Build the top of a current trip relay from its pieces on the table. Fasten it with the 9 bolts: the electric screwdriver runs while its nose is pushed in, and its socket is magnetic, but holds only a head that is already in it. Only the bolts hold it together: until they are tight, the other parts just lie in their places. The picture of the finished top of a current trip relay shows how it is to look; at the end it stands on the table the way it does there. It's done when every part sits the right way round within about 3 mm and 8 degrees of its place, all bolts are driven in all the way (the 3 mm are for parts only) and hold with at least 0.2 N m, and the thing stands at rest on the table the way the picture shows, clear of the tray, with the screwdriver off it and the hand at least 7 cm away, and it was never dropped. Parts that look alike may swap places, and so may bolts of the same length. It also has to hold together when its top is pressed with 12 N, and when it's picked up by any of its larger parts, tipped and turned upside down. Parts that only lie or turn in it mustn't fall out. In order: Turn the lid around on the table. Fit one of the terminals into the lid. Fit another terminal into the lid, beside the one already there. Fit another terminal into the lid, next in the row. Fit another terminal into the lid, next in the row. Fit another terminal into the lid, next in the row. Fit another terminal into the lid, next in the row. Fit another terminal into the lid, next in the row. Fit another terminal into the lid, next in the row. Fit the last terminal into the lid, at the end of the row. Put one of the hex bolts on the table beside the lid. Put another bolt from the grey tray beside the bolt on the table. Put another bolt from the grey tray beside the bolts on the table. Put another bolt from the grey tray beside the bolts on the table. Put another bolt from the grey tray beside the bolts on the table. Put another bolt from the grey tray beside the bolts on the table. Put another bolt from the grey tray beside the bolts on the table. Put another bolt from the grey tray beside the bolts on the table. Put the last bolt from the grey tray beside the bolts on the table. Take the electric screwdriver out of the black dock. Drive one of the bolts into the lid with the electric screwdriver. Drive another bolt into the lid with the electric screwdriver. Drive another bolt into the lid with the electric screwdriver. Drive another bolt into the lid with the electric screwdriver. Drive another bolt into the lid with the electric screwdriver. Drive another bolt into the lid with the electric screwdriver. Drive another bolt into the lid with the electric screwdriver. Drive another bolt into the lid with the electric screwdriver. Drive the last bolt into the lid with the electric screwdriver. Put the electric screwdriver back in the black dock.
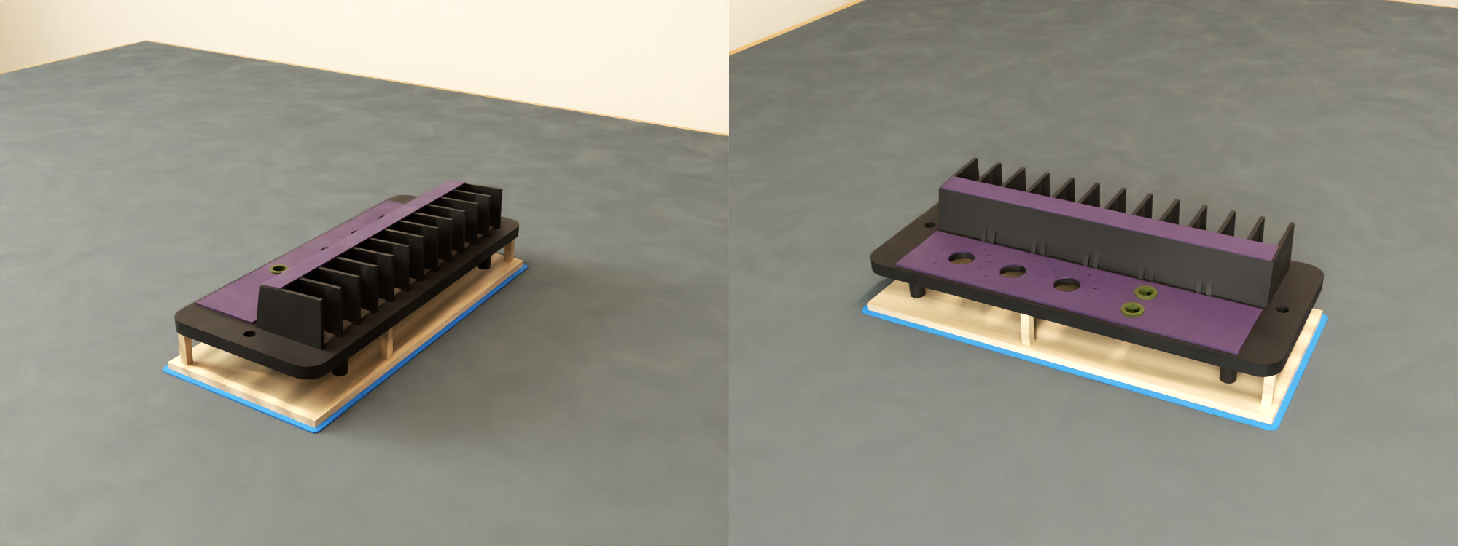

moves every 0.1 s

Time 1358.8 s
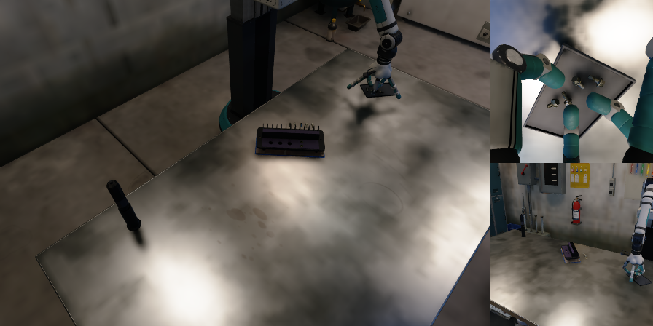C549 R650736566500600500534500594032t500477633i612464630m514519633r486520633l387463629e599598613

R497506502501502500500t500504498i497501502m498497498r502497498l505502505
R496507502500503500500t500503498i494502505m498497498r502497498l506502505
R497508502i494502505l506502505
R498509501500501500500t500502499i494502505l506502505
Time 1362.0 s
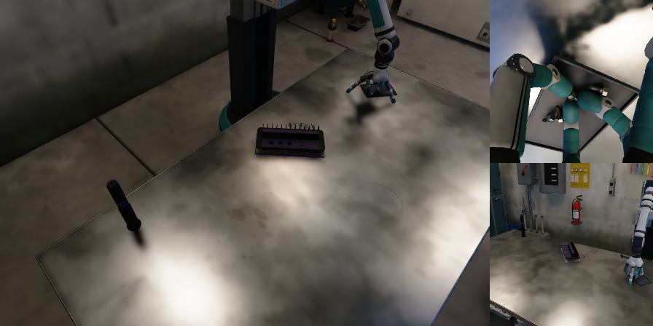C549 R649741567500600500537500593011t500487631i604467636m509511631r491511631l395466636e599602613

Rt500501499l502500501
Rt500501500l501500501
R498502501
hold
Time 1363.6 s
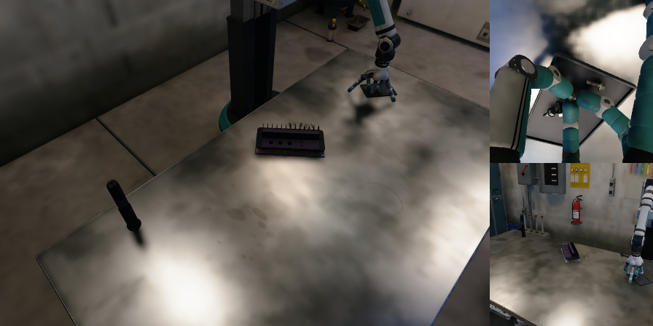C549 R649738567499600501538500593009t500489631i598468641m508510632r492510631l397467638e599600613

R499491501i498501501
R499496501i498501501
hold
hold
hold
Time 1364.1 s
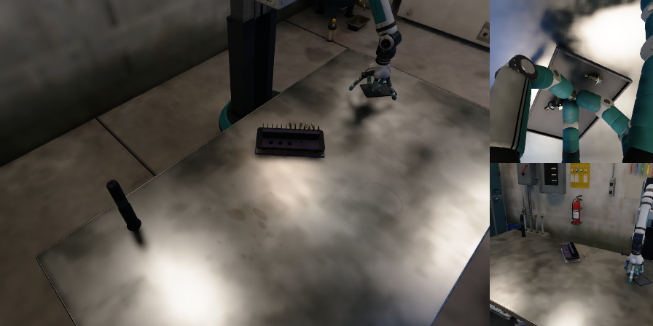C549 R649736567500600501538500593009t500489631i594470642m508510632r492510631l397467638e598598613

R498499500500501500500r503499499
R494499498500504500500m498499499
R487498494500509500500
R475498489500518499500t500501500
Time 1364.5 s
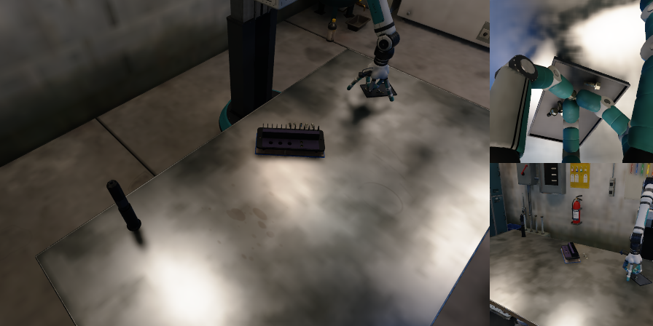C549 R645736565500600501546500589009t500489631i594470642m508510632r492510632l397467638e597597612

R463498484500526500500
R454499480500532500500m497499498
R451500477500535500500r502498498
R450500476501537501500t500501499
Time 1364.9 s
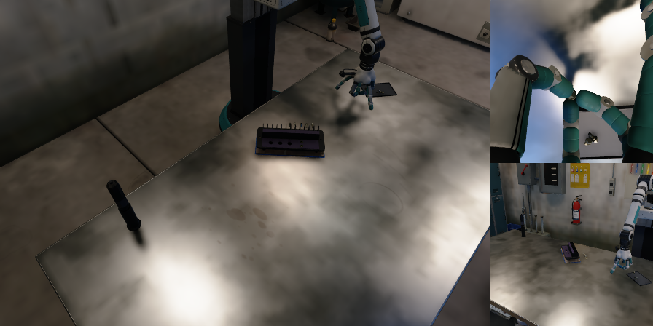C549 R629736557500600501578499562009t500489631i594470642m508510632r492510632l397467638e589593606

R451500476501537501500
R451499477500537501500
R449497477500537501500r503499499
R448496479500537501500t500501500
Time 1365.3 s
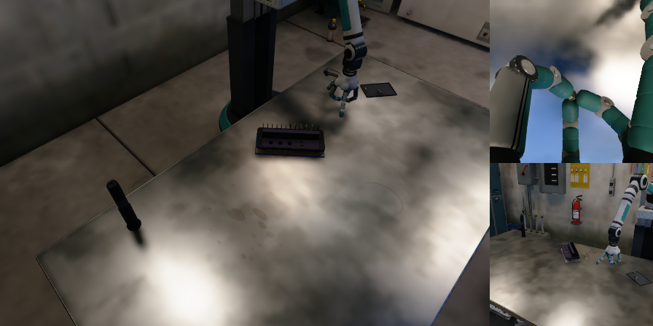C549 R606736546500600502600500505008t500489631i594470642m508510632r492509631l397467638e578592599

R448497480500537501500
R450498479500537501500r503500499
R450498478500537501500
R451498478500537501500
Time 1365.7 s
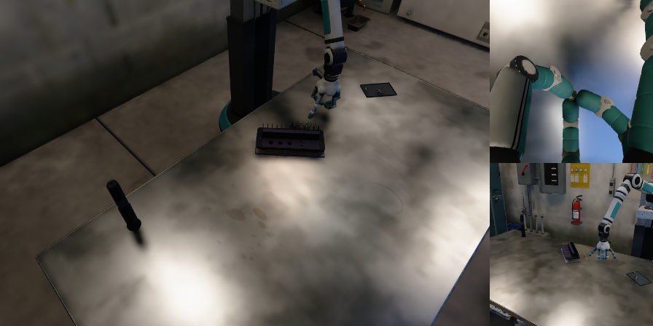C549 R585735536500600502588501452008t500489631i594470642m508510632r492510632l397467638e565591594

R452498479500536501500
R450498479500536501500
R447498479500537501500
R447498478500537501500
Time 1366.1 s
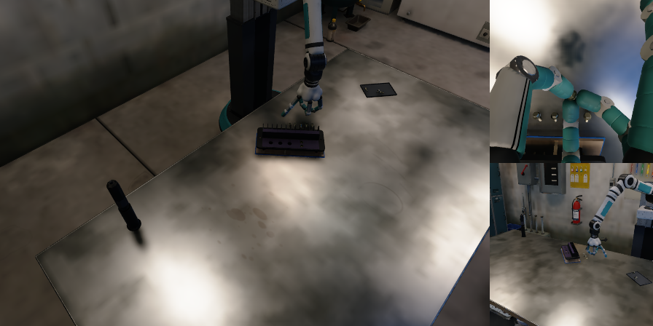C549 R566735527500600503556502417008t500489631i594470642m508510632r492510632l397467638e553593590

R451498478500537501500
R456499479500535501500r503500499
R460501480501531501500m496498498
R468505484500524501500
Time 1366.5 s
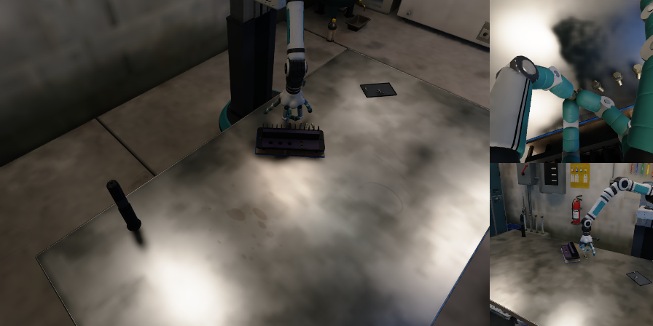C549 R545735516501600504503504400008t500489631i594470642m508510632r492510632l397467638e542599586

R478508488500516501500
R489509493500508501500
R496508496
hold
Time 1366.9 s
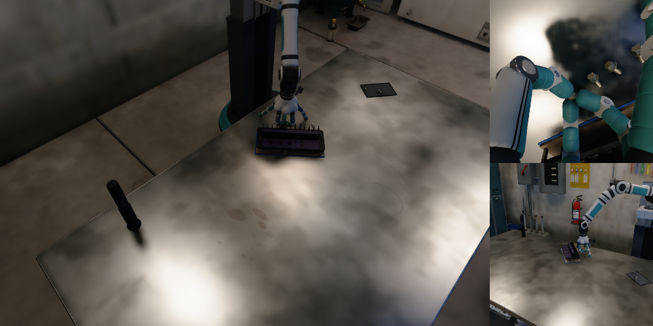C549 R541739513500600504492504400008t500489631i594470642m508510632r492510632l397467638e539605584

R500500501
hold
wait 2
R500499501m497499498
R500501501i501499500
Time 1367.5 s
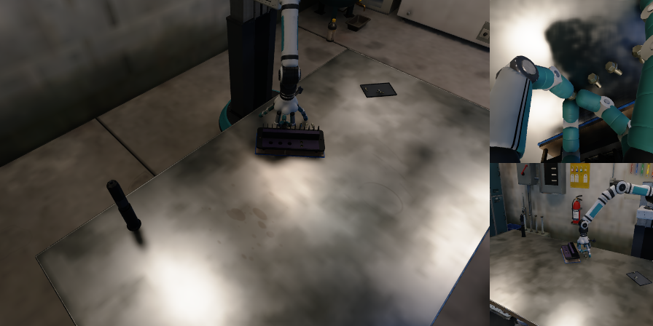C549 R541739513500600504493504400008t500489631i594470642m508510632r492510632l397467638e539605584

R499502501t500499500i502499499r503501499l499500499
R499502501i503499498m497500499
R500503501t500499501i503499498l498499498
R500503502i504499498m499500499r501500499l496499497
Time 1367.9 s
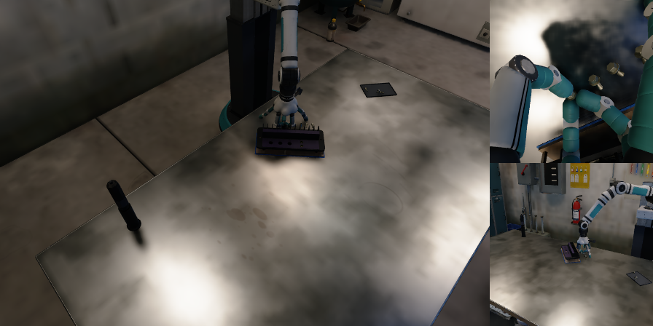C549 R540740513500600504493504400009t500488632i597468641m508510632r492510632l399467639e539606584

R500503502i504499498l495498496
Rt500501500i504499498r501499500
R501502502t500500499i502499498m499500500r501500500l496499497
Rt500497500i504499497m500502500r500502500l496499496
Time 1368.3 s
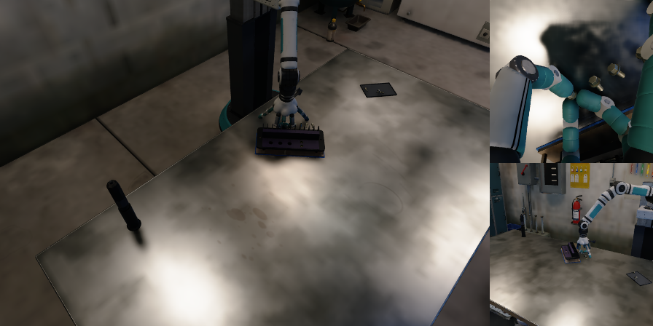C549 R540741513501600504493504400009t500489632i601467639m509510632r492510632l396466637e538607584

Rt500494501i504499497m502504501r498504501l492497493
Rt500493501i508498494m502505500r497505500
Ri509498493m502504501r497504501l493497493
Rt500498500i509497492m501502500r499502500l496499496
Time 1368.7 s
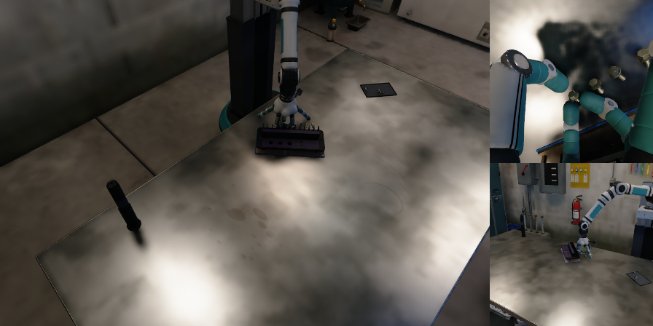C549 R541742513500600504493504400020t500482632i609465632m510514632r489514632l390464631e539607584

Rl497499497
Ri503499497l497500498
Ri501500500
Rl497499497
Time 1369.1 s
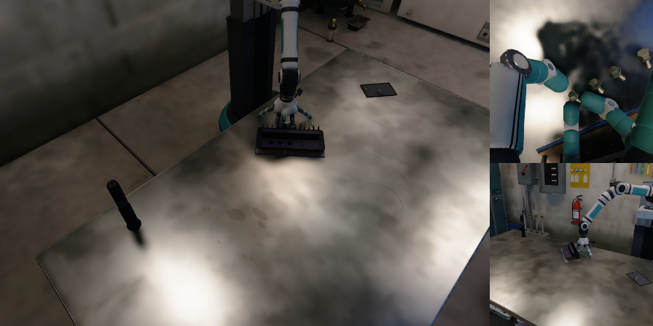C549 R541742513500600504493504400020t500481633i614463628m510515632r489515632l388464630e539607584

Ri499500501l499499499
hold
hold
Ri502499498
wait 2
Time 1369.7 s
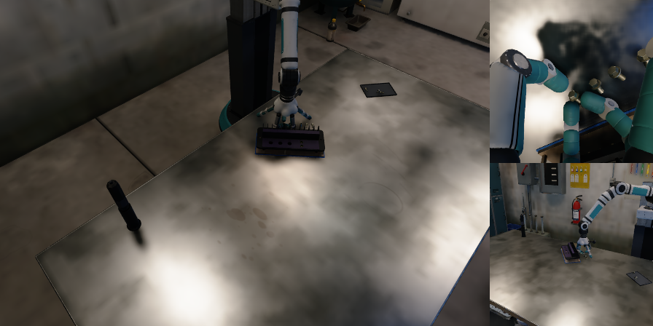C549 R541742513500600504493504400020t500481633i612463630m510515632r489515632l387463629e539607584

Ri501500499
hold
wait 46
R499498501
R499495501
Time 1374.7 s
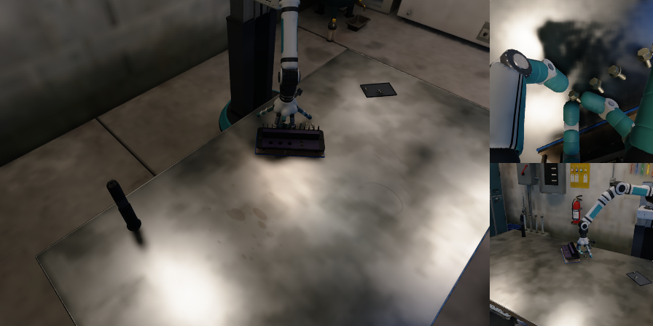C549 R540741513500600504493504400020t500481633i613463629m511515632r489515632l387463629e539607584

R499490502
R502485504
R506482507
R514484512499499500500
